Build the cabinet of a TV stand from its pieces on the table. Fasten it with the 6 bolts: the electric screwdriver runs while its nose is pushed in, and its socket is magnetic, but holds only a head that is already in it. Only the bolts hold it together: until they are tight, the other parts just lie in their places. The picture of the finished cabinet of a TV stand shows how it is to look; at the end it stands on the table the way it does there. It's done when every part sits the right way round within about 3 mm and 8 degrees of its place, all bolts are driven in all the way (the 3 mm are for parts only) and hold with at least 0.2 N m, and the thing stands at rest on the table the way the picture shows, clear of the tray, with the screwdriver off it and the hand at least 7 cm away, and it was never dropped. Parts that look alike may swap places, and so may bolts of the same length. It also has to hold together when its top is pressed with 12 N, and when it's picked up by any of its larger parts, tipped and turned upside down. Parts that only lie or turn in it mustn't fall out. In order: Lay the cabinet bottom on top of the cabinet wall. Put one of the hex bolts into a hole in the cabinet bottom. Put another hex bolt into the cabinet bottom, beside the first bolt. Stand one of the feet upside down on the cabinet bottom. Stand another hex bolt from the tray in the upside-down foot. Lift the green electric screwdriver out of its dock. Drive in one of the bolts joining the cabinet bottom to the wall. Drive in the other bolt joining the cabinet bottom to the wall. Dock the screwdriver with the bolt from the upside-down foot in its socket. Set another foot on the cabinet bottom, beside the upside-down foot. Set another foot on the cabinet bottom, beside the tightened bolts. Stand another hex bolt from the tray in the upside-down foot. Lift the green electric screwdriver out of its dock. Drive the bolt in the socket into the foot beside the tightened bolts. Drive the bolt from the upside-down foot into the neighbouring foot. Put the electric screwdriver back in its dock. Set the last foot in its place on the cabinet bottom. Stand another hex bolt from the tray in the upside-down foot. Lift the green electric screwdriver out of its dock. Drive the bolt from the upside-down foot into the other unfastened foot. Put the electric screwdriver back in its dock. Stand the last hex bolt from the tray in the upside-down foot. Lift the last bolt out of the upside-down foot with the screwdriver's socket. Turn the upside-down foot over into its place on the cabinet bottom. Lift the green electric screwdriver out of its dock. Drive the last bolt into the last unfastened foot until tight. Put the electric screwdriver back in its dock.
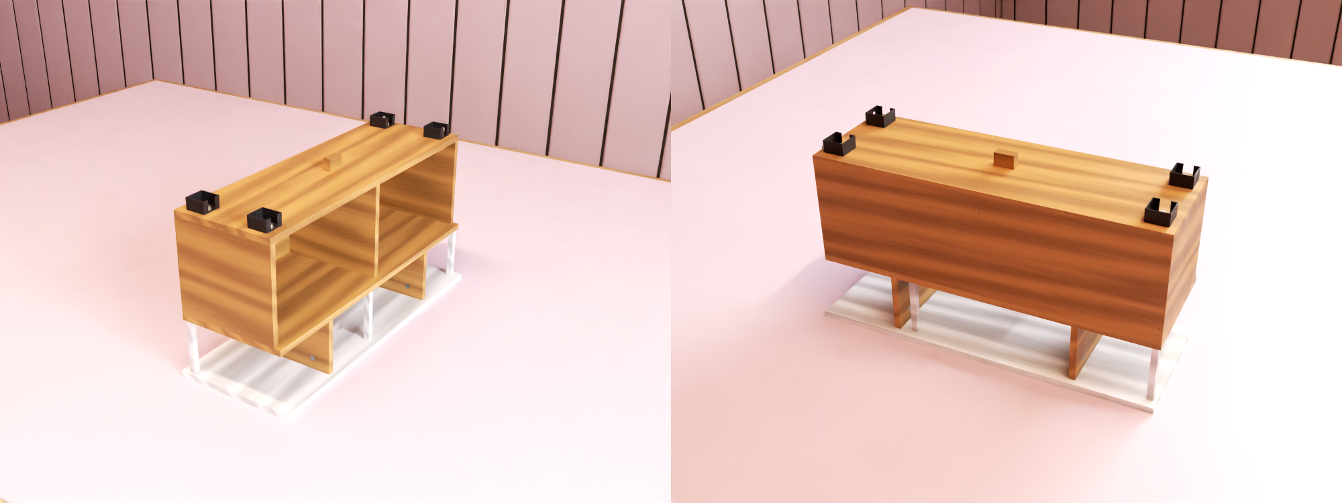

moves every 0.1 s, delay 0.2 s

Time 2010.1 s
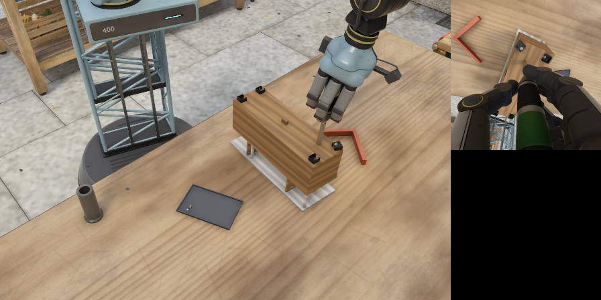C545 R558649434484598508445498416026t500477677i530504678m500526679r470501677e500549515

hold
hold
hold
hold
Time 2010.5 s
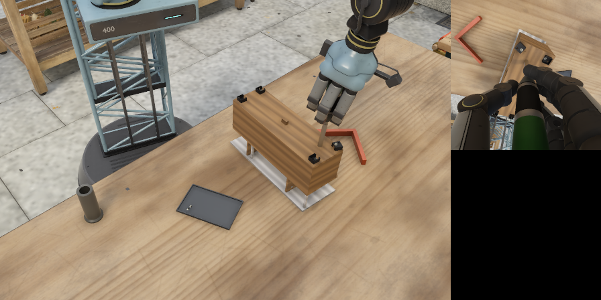C545 R559650434484598509445499416024t500477676i530504678m500524679r470501677e500550514

hold
hold
Rt500504499i500499500m500495499
Rt500510497i500496499m500492498r500497499
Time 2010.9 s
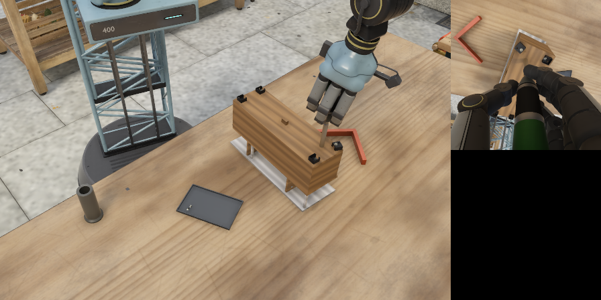C545 R558650434484598509445499416024t500477676i530505678m500524679r470501677e500550514

Rt500517494i500493497m500488497r500494497
Rt500520492i500492496m500486496r500492496
Rm500485495
Ri500496498m500483495
Rm500481494
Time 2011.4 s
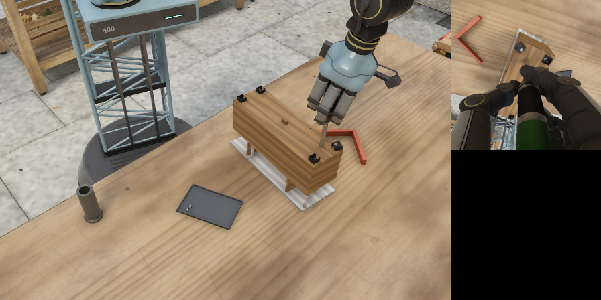C545 R558650434484598509445499416021t500482675i530497675m500526679r470494674e500550514

hold
hold
hold
hold
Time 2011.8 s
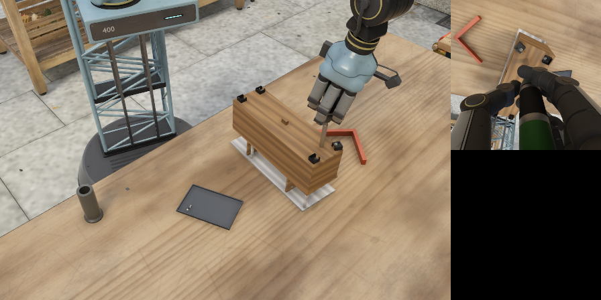C545 R558650434484598509445499416021t500482675i530495674m500526679r470493674e500550514

hold
hold
Rt500515494
hold
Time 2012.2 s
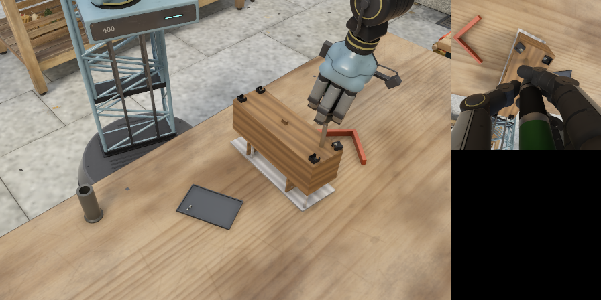C545 R558650434484598509445499416021t500482675i530495674m500526679r470493674e500550514

hold
hold
hold
hold
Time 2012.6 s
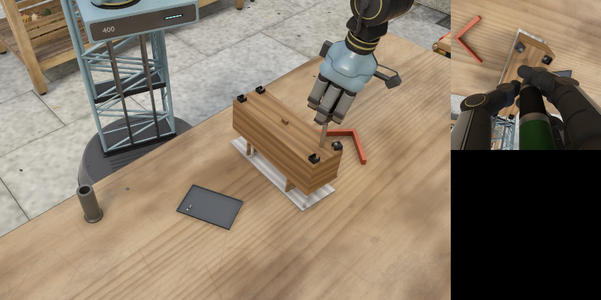C545 R558650434484598509445499416021t500482675i530495674m500526679r470493674e500550514

hold
Rm500480494
hold
hold
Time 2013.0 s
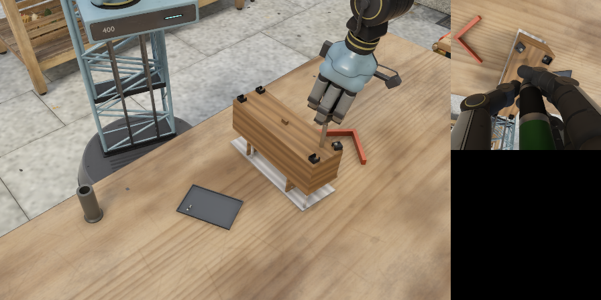C545 R558650434484598509445499416021t500482675i530495674m500526679r470493674e500550514

hold
hold
hold
hold
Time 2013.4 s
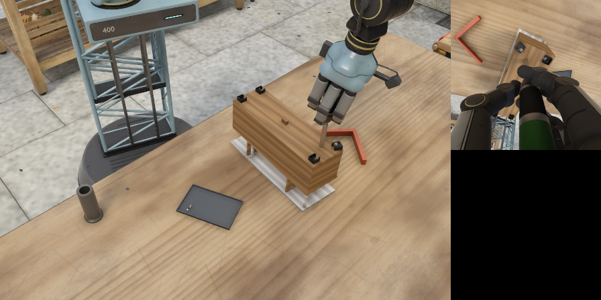C545 R558650434484598509445499416021t500482675i530495674m500526679r470493674e500550514

hold
hold
hold
hold
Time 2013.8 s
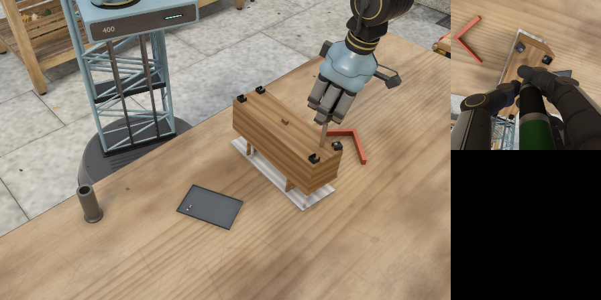C545 R558650434484598509445499416021t500482675i530495674m500526679r470493674e500550514

hold
hold
hold
hold
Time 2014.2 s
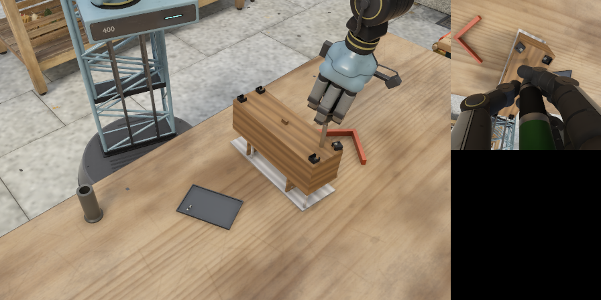C545 R558650434484598509445499416021t500482675i530495674m500526679r470493674e500550514

hold
hold
hold
Rt500514494m500480493
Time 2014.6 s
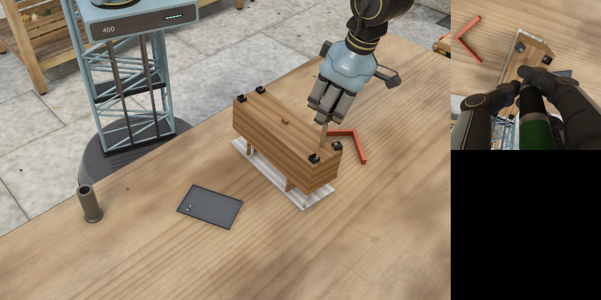C545 R558650434484598509445499416021t500482675i530495674m500526679r470493674e500550514

hold
hold
hold
hold
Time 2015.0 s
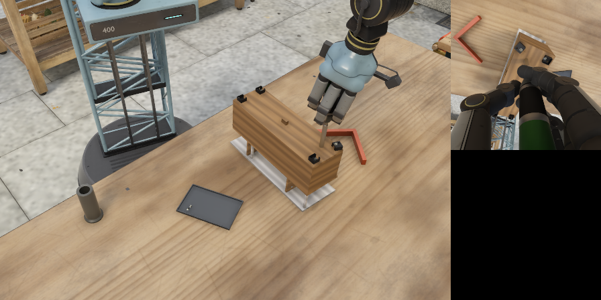C545 R558650434484598509445499416021t500482675i530495674m500526679r470493674e500550514

hold
hold
hold
hold
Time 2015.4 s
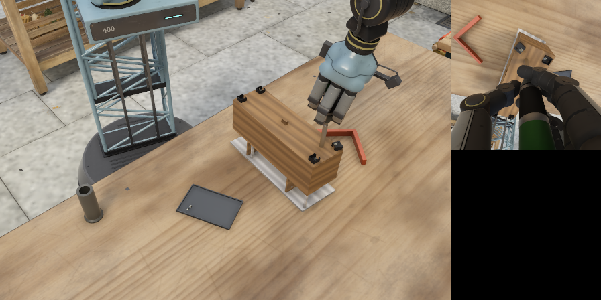C545 R558650434484598509445499416021t500482675i530495674m500526679r470493674e500550514

hold
hold
hold
hold
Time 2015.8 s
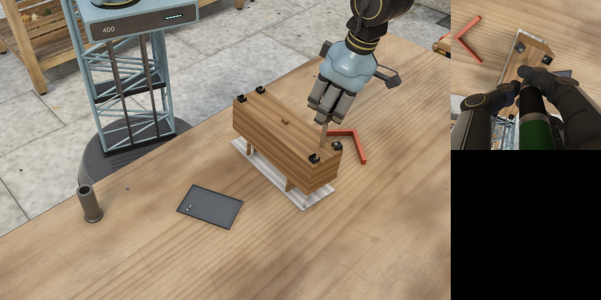C545 R558650434484598509445499416021t500482675i530495674m500526679r470493674e500550514

hold
hold
hold
hold
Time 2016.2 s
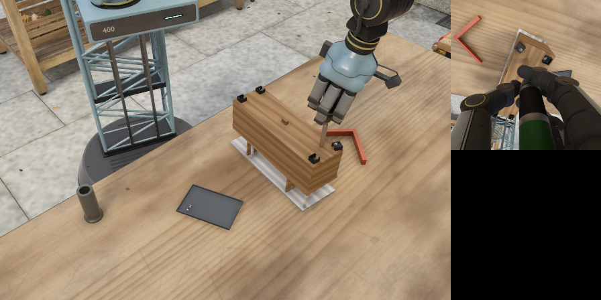C545 R558650434484598509445499416021t500482675i530495674m500526679r470493674e500550514

hold
hold
hold
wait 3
Rm500479493
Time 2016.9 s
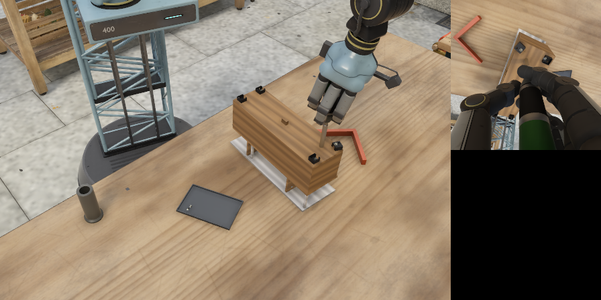C545 R558650434484598509445499416021t500482675i530495674m500526679r470493674e500550514

hold
hold
hold
hold
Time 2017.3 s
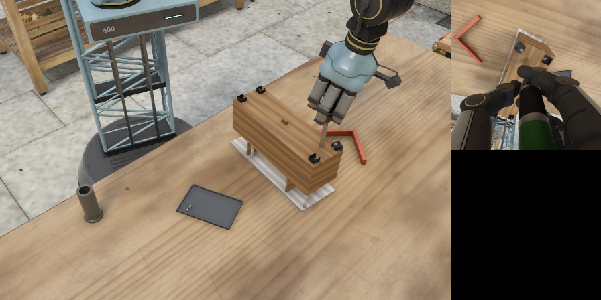C545 R558650434484598509445499416021t500482675i530495674m500526679r470493674e500550514

hold
hold
hold
hold
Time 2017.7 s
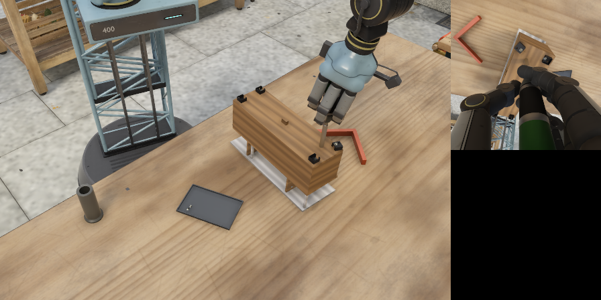C545 R558650434484598509445499416021t500482675i530495674m500526679r470493674e500550514

hold
hold
hold
hold
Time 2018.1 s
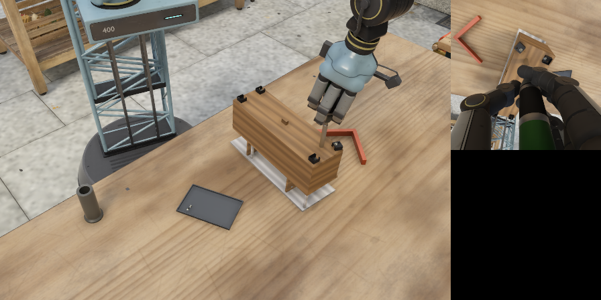C545 R558650434484598509445499416021t500482675i530495674m500526679r470493674e500550514

hold
hold
hold
hold
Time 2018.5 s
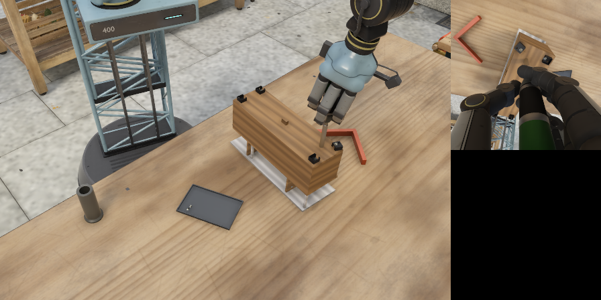C545 R558650434484598509445499416021t500482675i530495674m500526679r470493674e500550514

hold
hold
hold
hold
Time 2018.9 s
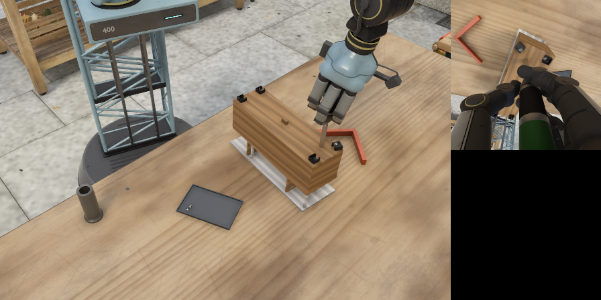C545 R558650434484598509445499416021t500482675i530495674m500526679r470493674e500550514

hold
hold
hold
Rt500513495
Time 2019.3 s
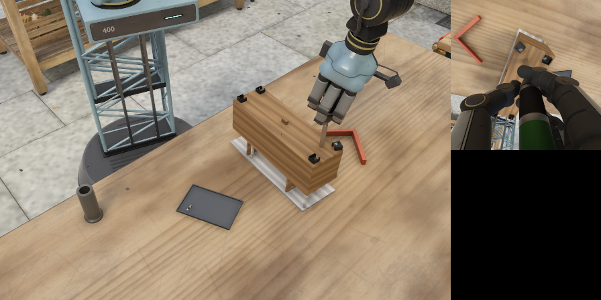C545 R558650434484598509445499416021t500482675i530495674m500526679r470493674e500550514

hold
hold
hold
hold
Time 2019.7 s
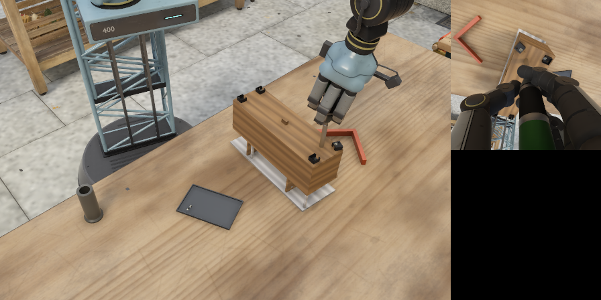C545 R558650434484598509445499416021t500482676i530495674m500526679r470493674e500550514

hold
hold
hold
hold
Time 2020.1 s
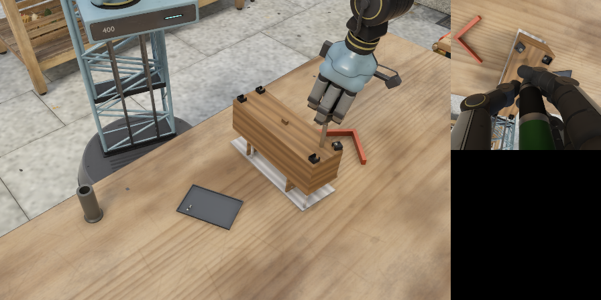C545 R558650434484598509445499416021t500482676i530495674m500526679r470493674e500550514

hold
hold
R500494500
R500487501
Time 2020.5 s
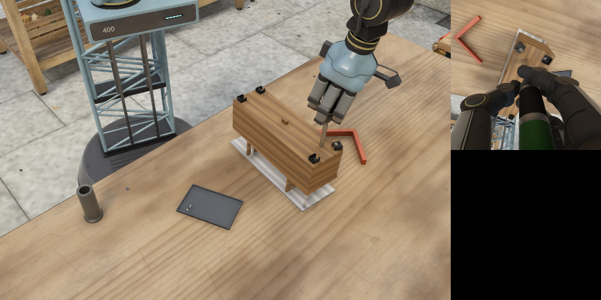C545 R558650434484598509445499416021t500482676i530495674m500526679r470493674e500550514

R506481500499494501500
R514480499497486502500
R520485499497484502500
R519489500497487502500
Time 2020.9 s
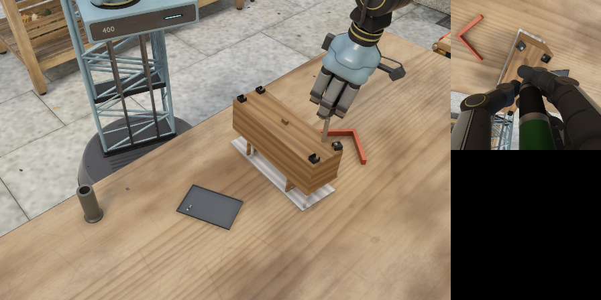C545 R561644433482598506453497412021t500482676i530495674m500526679r470493674e500550515

R512495499498493501500
R506502499499497500500
hold
R499502500m500479492
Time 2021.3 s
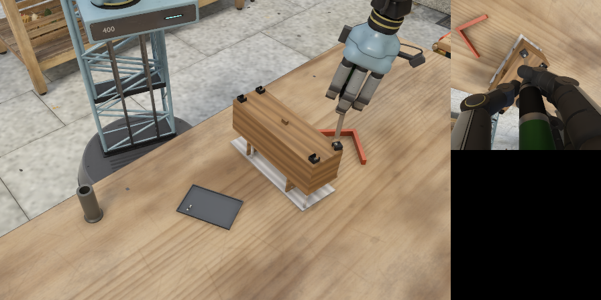C545 R567642433480598501464494407021t500482676i530495674m500526679r470493674e503552516

hold
hold
hold
hold
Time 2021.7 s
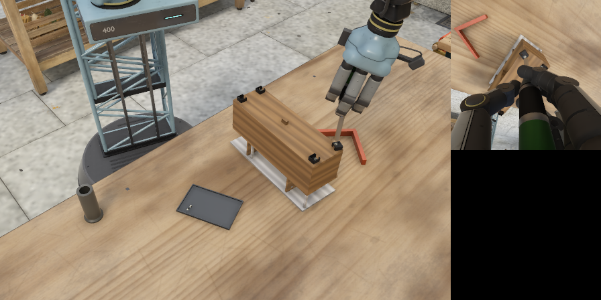C545 R566643433480598501464494407021t500481676i530495674m500526679r470493674e503552516

hold
hold
hold
hold
hold
hold
hold
hold
hold
hold
hold
hold
hold
hold
hold
hold
hold
hold
hold
hold
hold
hold
hold
Rm500478492
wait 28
Rt500513495
hold
hold
R500500500
R500502500
R501504501
R501504501
R500503501
R500502500
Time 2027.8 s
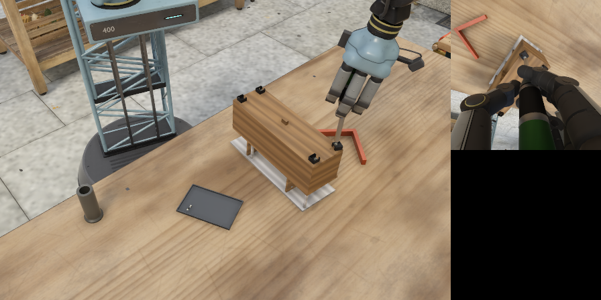C545 R567645433480598501464494407021t500481676i530495674m500526679r470493674e504553516

R500501500
R500501500
hold
hold
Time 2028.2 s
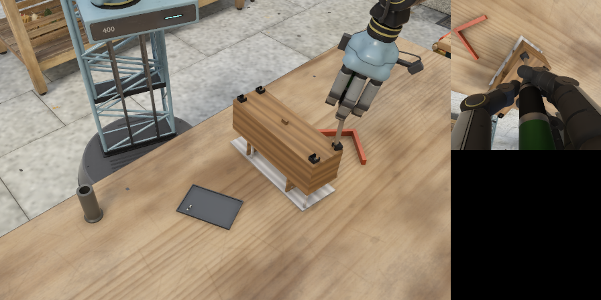C545 R567646433480598501464494407021t500481676i530495674m500526679r470493674e504553516

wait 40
Rt500512495m500477491
hold
hold
hold
hold
hold
hold
hold
hold
R499500501
R499501501
R500501501
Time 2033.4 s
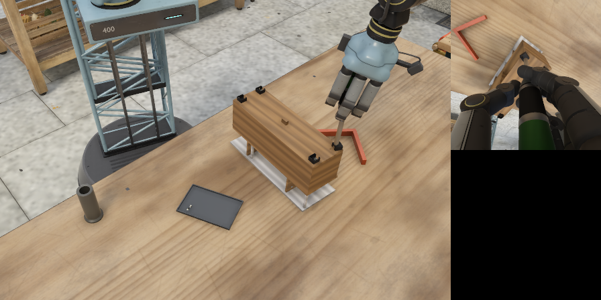C545 R567646433480598501464494407021t500481676i530495674m500525679r470493674e504553516

R500501500500495500500
R499501500500488500500
R499501500500482500500
R499501500500480499500
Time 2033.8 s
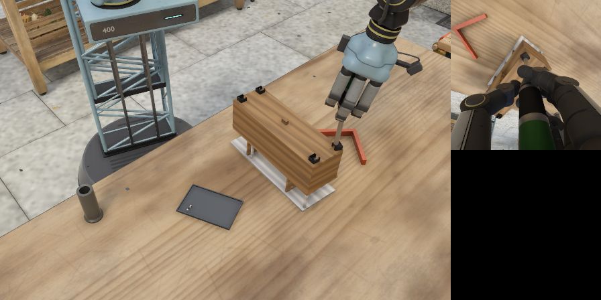C545 R567647433480598500471494404021t500481676i530495674m500525679r470493674e503553516

R499500500500480499500
R498499500500481500500
R498499500500481500500
R499500499500481500500
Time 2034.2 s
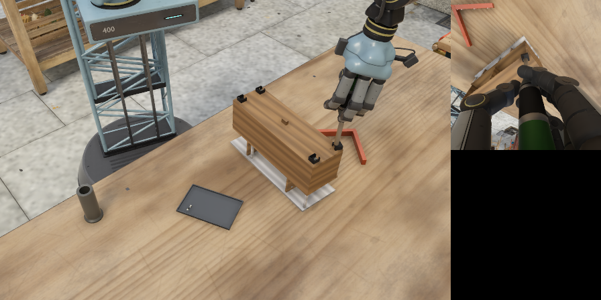C545 R566647433481598495496494400021t500481676i530495674m500525679r470493674e502550517

R499500499500485500500
hold
hold
hold
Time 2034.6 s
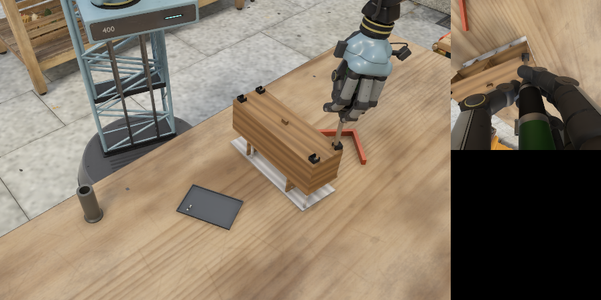C545 R566647433482598491519494402021t500481676i530495674m500525679r470493674e499546518

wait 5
Re495498495
hold
hold
hold
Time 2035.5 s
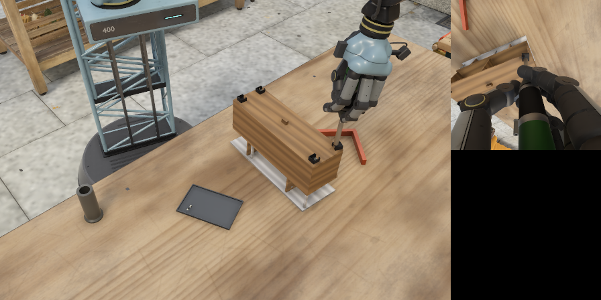C545 R566647433482598490519494402021t500481676i530495674m500525679r470493674e498546517

hold
hold
hold
hold
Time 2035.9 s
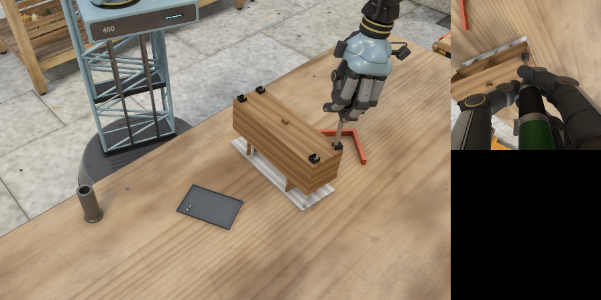C545 R566647433482598490519494402021t500481676i530495674m500525679r470493674e498546517

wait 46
R500499500
R500497500
R500496500
R500494500
R499494500
R500494500
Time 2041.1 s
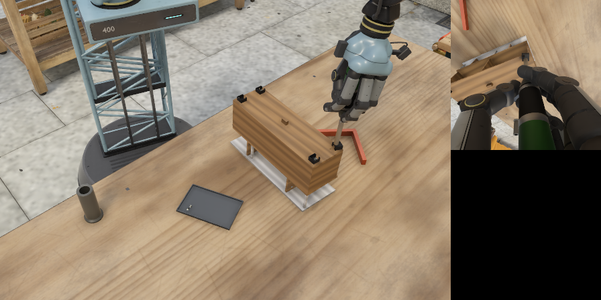C545 R566647433482598491519494402021t500481676i530495674m500525679r470493674e498546517

R500495500
R500495500
R499495500
R499494500
